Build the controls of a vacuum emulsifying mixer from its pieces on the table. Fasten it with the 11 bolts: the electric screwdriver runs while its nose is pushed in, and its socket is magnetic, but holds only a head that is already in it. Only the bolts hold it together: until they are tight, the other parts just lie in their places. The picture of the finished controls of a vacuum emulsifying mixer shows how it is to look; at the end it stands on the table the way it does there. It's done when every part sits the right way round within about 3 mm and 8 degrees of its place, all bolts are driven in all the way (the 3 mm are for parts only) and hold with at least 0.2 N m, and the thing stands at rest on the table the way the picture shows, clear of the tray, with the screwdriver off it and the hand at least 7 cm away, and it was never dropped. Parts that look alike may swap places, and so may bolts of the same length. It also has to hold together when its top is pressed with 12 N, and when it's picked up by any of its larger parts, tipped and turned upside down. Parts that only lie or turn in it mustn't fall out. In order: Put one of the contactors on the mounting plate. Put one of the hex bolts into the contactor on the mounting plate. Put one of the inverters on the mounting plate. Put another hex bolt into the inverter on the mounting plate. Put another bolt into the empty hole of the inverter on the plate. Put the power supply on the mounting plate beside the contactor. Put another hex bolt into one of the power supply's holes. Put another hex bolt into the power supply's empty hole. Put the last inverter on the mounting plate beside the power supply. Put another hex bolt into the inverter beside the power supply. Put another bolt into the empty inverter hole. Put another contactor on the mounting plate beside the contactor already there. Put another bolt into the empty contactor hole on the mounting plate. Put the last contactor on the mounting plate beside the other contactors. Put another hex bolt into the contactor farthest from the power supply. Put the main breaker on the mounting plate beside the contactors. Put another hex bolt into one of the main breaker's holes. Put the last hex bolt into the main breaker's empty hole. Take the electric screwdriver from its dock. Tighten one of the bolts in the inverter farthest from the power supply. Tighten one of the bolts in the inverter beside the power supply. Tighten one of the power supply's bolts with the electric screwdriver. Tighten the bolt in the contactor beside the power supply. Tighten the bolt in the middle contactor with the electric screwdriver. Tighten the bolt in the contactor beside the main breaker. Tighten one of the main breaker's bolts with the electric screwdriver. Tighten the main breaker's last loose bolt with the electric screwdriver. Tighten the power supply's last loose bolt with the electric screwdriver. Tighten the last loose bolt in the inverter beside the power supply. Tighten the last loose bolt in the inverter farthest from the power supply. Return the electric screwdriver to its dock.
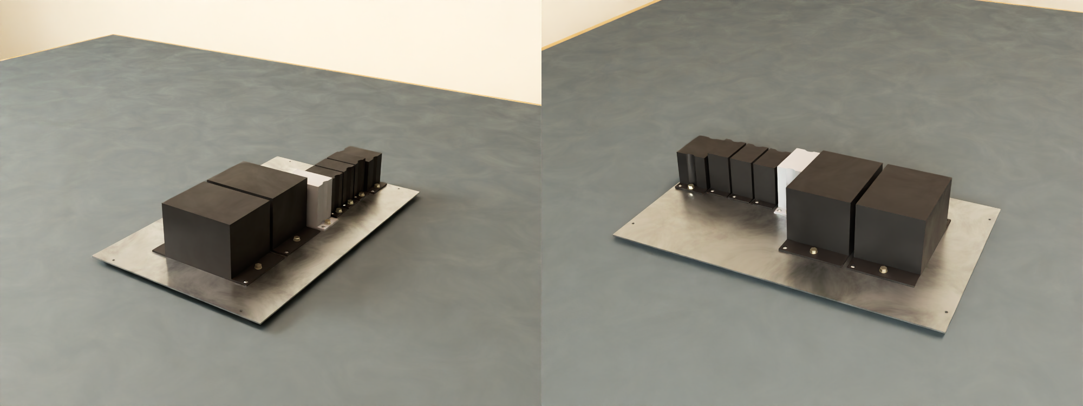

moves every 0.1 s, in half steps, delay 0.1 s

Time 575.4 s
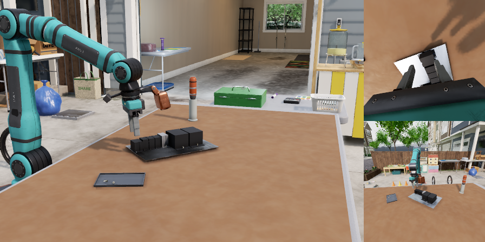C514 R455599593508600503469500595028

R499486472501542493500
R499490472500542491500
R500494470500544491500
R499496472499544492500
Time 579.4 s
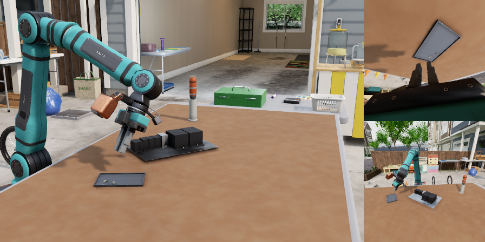C514 R449600538458584467562500421014

R493498479497542508500
R493498479497544508500
R493500479497544508500
R493500479497544508500
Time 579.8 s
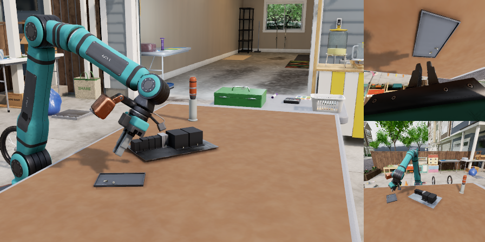C514 R448600534447582478538500407014

R493498479497542508500
R493498479499544507500
R490498478499542507500
R492500477499540507500
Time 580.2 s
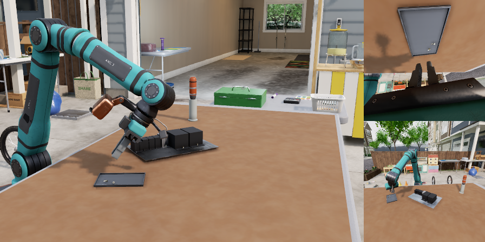C514 R447600530440579491515500401014

R491508475499536507500
R489518474501530506500
R488526477502520504500
R488528483501510502500
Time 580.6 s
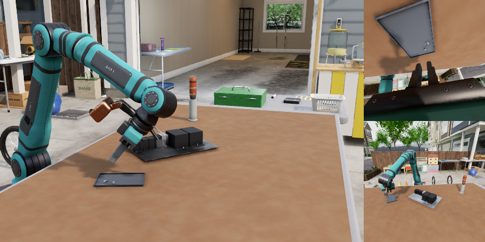C514 R445603526436577503495500400014

R492522491
hold
hold
hold
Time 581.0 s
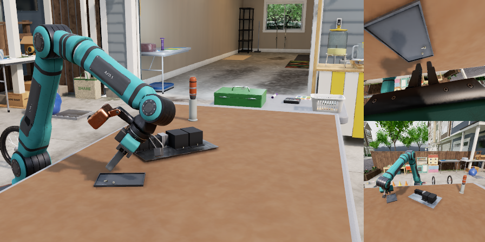C514 R444606524436577504494500400014

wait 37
R495500502499500503500
R493506503501500508500
R491510504501500513500
R491512504501500517500
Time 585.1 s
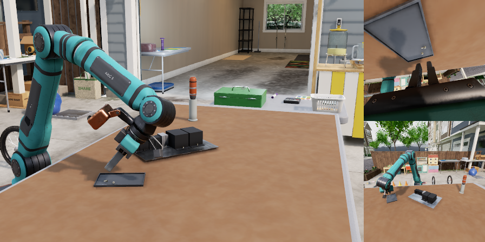C514 R443608524433574504494500400014

R488512503500500520500
R488514503501500522500
R488516503502500519500
R491514504502500519500
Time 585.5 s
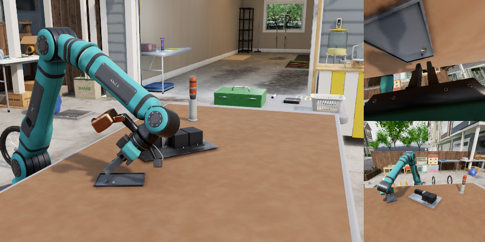C514 R441611524424565505494500400014

R493512503501500517500
R495512502500500515500
R495512502
R496512502
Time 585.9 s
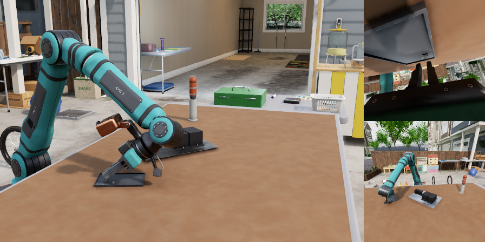C514 R440614525419558505494500400014

R498512501
R499510503
R499506503
hold
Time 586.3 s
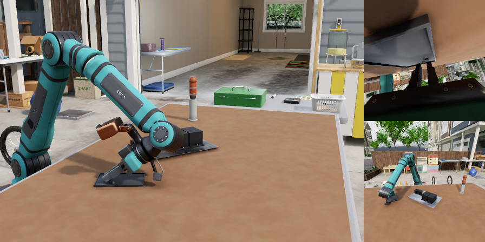C514 R440616525418558505494500400014

hold
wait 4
R498498501500500500486
hold
hold
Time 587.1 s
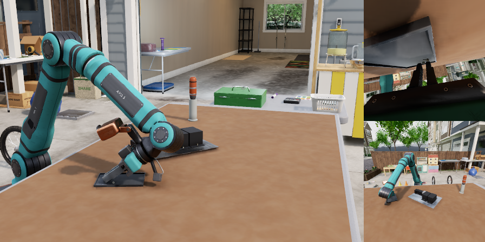C514 R440616525418558505494500400006

R499496503
hold
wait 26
R499482503
R498464505500498500500
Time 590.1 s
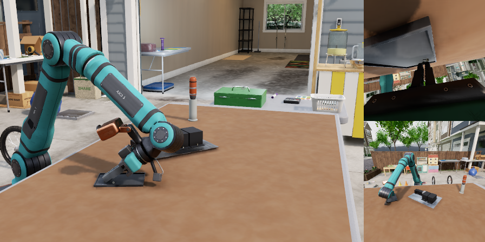C514 R440615525418558505494500400006

R494452511499490498500
R489450520500480496500
R485458526499470494500
R483468527500464491500
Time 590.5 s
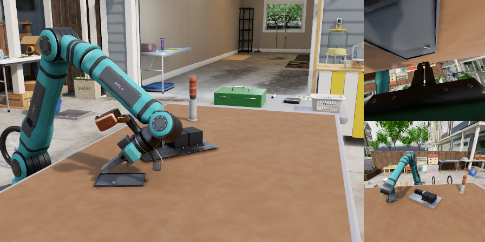C514 R439607528420560494507500400006

R484480524500460489500
R485484520501458488500
R486488519501456488500
R489490520502454490500
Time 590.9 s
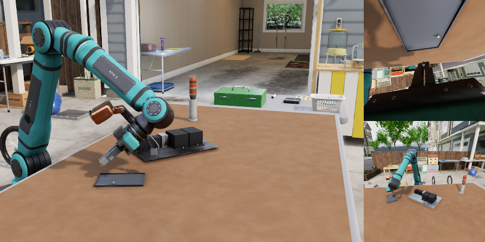C514 R436605531428565475533500406006

R489494520504454489500
R491494519504456489500
R491496519504456489500
R491496519505456491500
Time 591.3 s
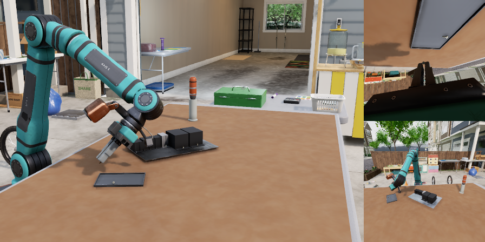C514 R434604534442570458558500419006

R492496521507456490500
R493496523508456492500
R491496524508456492500
R491498524508456492500
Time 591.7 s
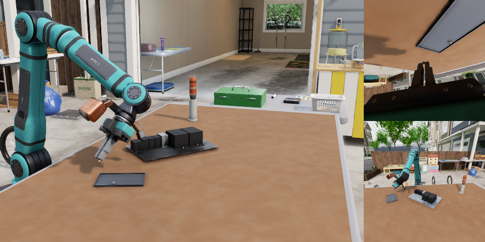C514 R433604538456574449576501435006

R491498524510456493500
R492498526510456493500
R492498527511456495500
R492498527511456495500
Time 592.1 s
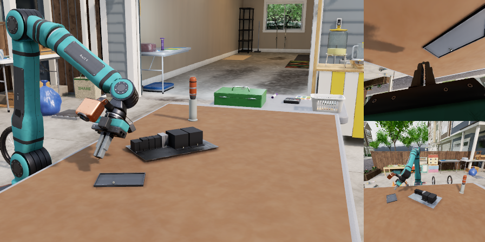C514 R432604542475579444592502462006

R492500527511456495500
R492500527511456495500
R490500528510456498500
R490498526510458498500
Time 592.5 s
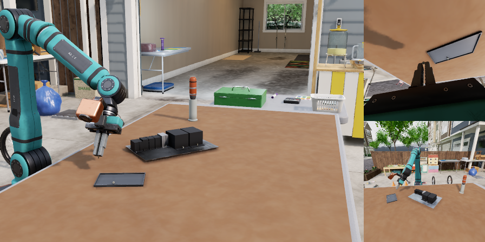C514 R430605547492583445599502489006

R490500526511458500500
R490498528513456499500
R491500530512456501500
R492498532512456501500
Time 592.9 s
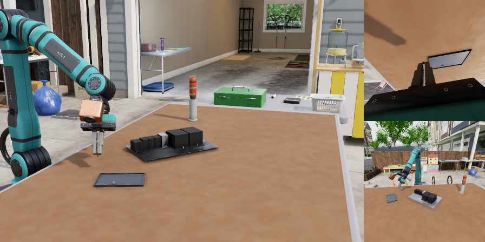C514 R429605551505586450599502513006

R492500532512458503500
R492498532512456503500
R490498533511456504500
R490498533511456504500
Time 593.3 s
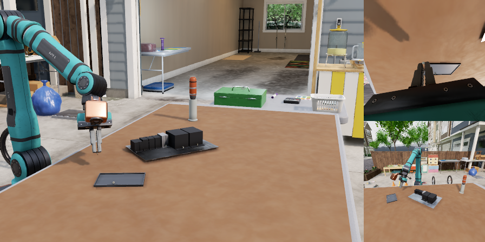C514 R427605558516590460590503543006

R490500533511458506500
R490500533511458506500
R491498530510460507500
R492496527507464506500
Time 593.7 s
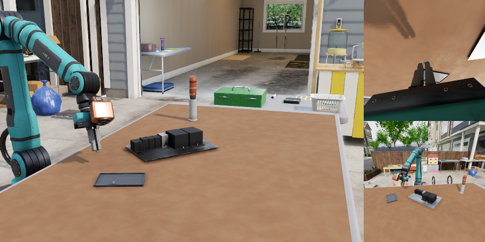C514 R426605563521593470578503563006

R495498524507470506500
R496500521507474506500
R496500517506478504500
R495498513503482503500
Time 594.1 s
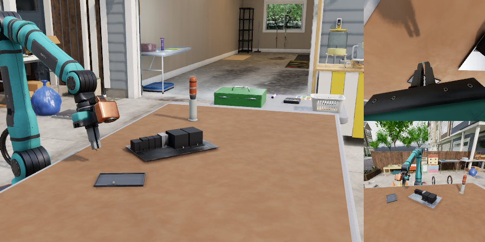C514 R426605566522595477565503576006

R495498513503484503500
R495496513503484503500
R496498511503488503500
hold
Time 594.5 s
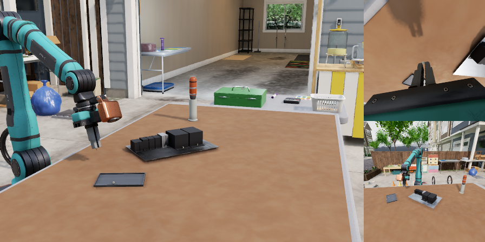C514 R425605569522596481557503582006

R499498503
hold
hold
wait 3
R496498506501492502500
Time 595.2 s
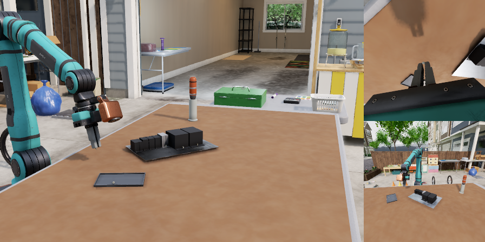C514 R425605569522596482557503582006

R496500511502484504500
R494500516502478505500
R493498518502476505500
R493498523505472507500
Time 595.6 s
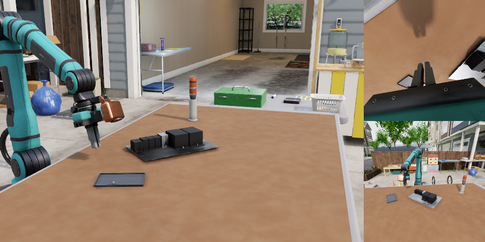C514 R424606571521597486545503589006

R492498527506466508500
R493498529505462511500
R492498532505458511500
R493498534505458511500
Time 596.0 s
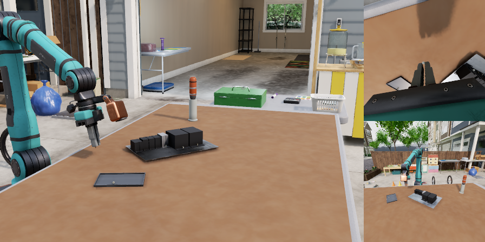C514 R423606577517598493522503598006

R493500534505456511500
R495500533503456512500
R494500531502456514500
R496498530501458513500
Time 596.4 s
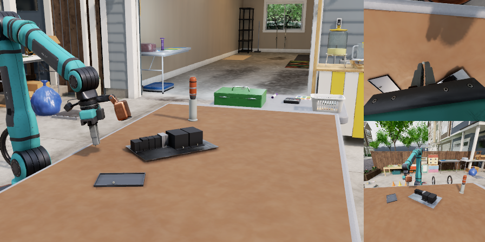C514 R422606582510599498494502600006

R497498532501458513500
R498498531501458513500
R498500529499458513500
R499500529499456512500
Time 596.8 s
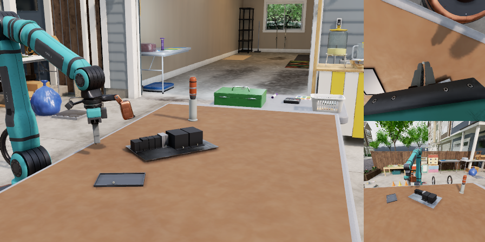C514 R422606587504600500470501596006

R497498528499456512500
R499496527498456510500
R500496526496458511500
R502498525496458511500
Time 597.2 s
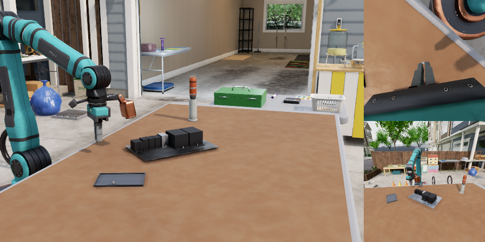C514 R422606592497600498445500584006

R506498524496458511500
R509498525496456511500
R509498525495456509500
R510498524494456507500
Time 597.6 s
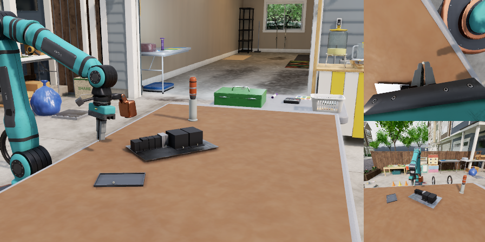C514 R423606597491599492422498563006

R512498523492458508500
R516500521492458508500
R517500519492456508500
R520500515493456505500
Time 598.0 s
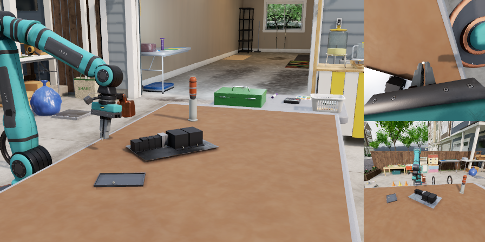C514 R426606600490598485410497543006

R522498515493456503500
R523498512491458504500
R525498511491456504500
R526498510491456504500
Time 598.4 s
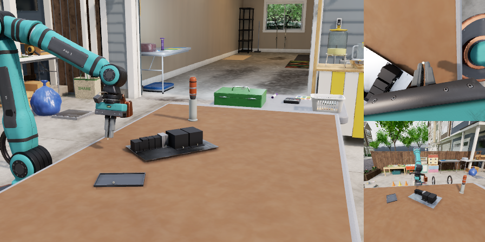C514 R430606602492597478401496516006

R528498510492456501500
R527498508492456501500
R527498508491456500500
R529498507491456500500
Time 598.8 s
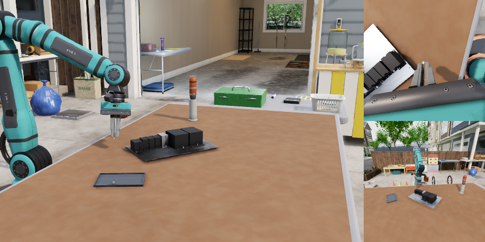C514 R436606604498596471401494488006

R534496507491456500500
R538500507493458499500
R542504510492460497500
R546512510494466496500
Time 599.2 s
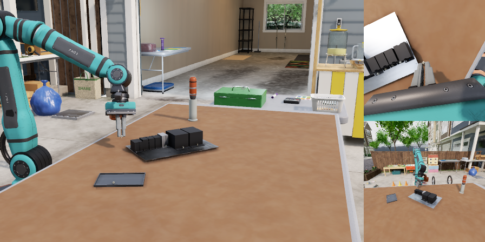C514 R443607605507594466407494463006

R545518509495472498500
R537524506497482499500
R525526502
R512518501
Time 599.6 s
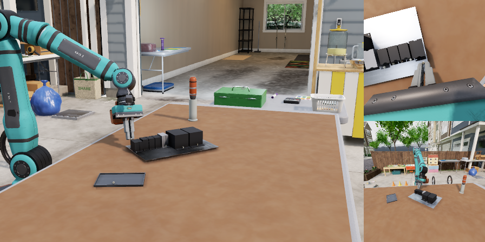C514 R450611607512593465413493451006

hold
hold
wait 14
R497500499
R502504495
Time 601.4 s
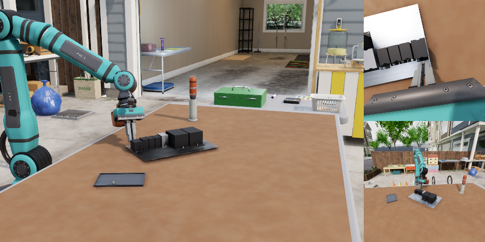C514 R450612606512593466413493451006

R506510489
R506514489
R503516492
R500512496
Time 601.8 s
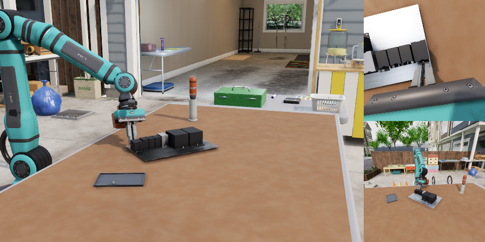C514 R451614605512593466413493451006

R501510497
hold
R500504500
hold
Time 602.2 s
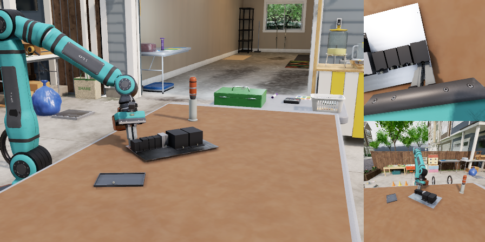C514 R452616605512593465413493451006

hold
hold
hold
hold
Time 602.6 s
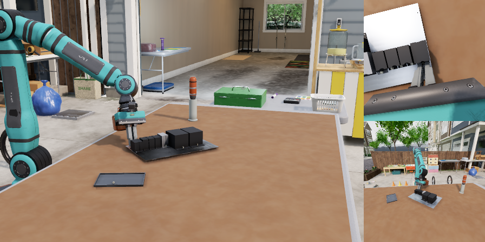C514 R452616605512593465413493451006

hold
hold
hold
hold
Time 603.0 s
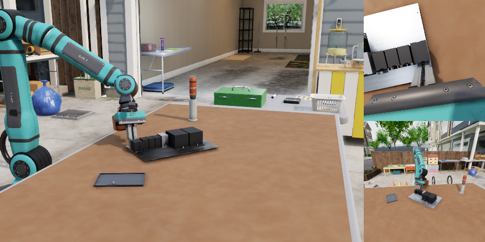C514 R452616605512593465413493451006

hold
hold
hold
hold
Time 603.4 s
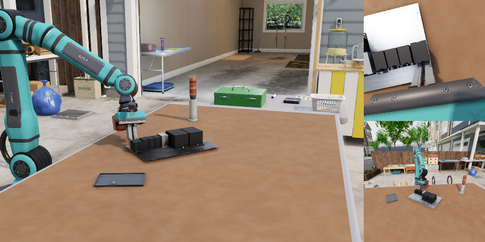C514 R452616605512593465413493451006

hold
hold
hold
hold
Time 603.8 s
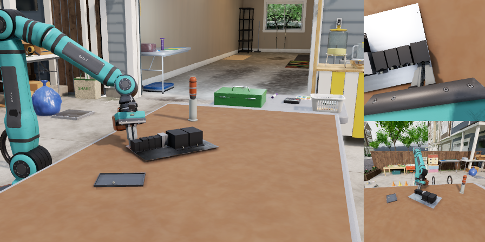C514 R452616605512593465413493451006

R500502500
R499496498
R499494498
hold
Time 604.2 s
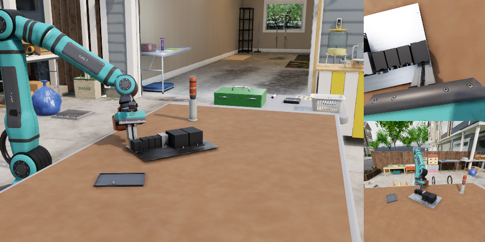C514 R452615604512593465413493451006

hold
R498500501
R498504501
R498506501
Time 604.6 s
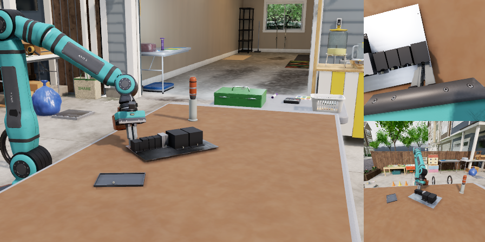C514 R452615604512593466413493451006

hold
hold
hold
hold
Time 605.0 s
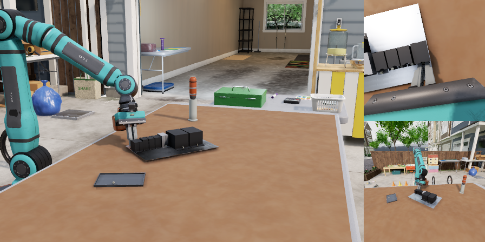C514 R452616604513593465413493451006

hold
hold
hold
hold
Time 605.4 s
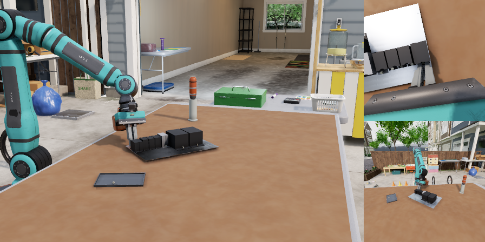C514 R452616604513593465413493451006

hold
hold
hold
hold
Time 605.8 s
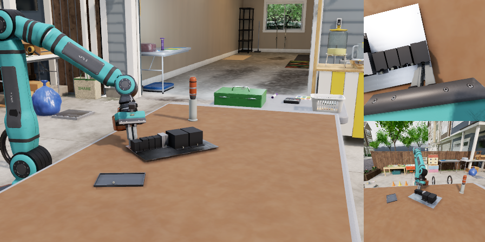C514 R452616604513593465413493451006

hold
hold
hold
hold
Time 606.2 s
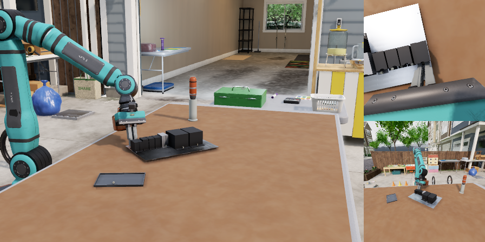C514 R452616604513593465413493451006

hold
hold
R497498499
R496494500
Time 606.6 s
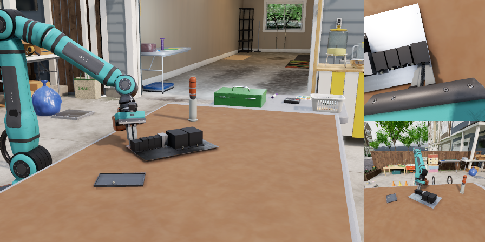C514 R452616604513593465413493451006

hold
R498496501
R498500501
R498502501
